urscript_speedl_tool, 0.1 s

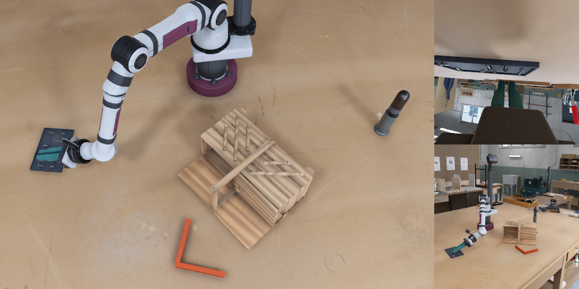R -529 1056 565, -89 43 16, -18 0 -98, 6. Camera 1090, -1 87 49, 100 1 0

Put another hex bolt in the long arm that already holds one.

speedl(in_tool([-0.055, 0.065, -0.189, 0.12, 0.27, 0.27]), a=5)
rq_move(243)
